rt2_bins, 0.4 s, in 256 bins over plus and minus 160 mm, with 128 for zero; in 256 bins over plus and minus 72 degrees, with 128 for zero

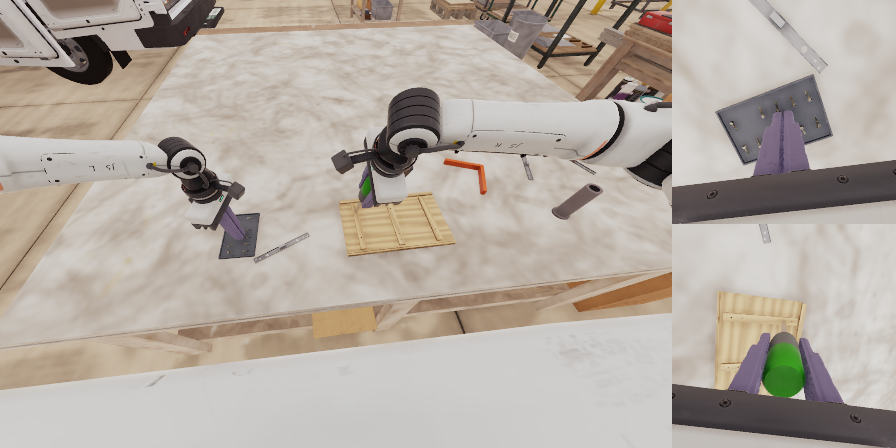R 489 -116 162, 38 5 -92, 92 3 39, 38. L 496 226 33, 0 -4 -100, -97 23 -1, 2. Base. Camera 142 -8 558, 56 -6 -82, -11 -99 0

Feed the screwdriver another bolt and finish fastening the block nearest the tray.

0 137 153 176 126 144 128 199 112 68 142 105 121 81 255 128 128 128
